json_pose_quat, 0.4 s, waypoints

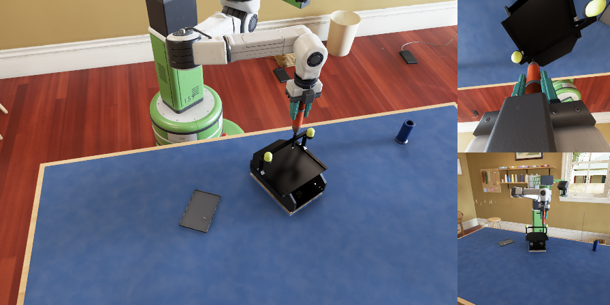R 717 -100 1021, 0 0 -100, -45 -89 0, 30. Base. Camera 1205 -844 1819, -49 44 -75, 67 74 0
{"arm": {"position": [0.717, -0.100, 1.021], "rotation": [0.001, -0.973, 0.233, -0.001], "gripper": 0.030}, "base": [0.000, 0.000, 0.000]}

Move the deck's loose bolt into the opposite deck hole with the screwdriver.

{"arm": {"position": [0.709, -0.099, 1.031], "rotation": [0.003, -0.974, 0.229, 0.000], "gripper": 0.000}, "base": [0.000, 0.001, 0.000]}
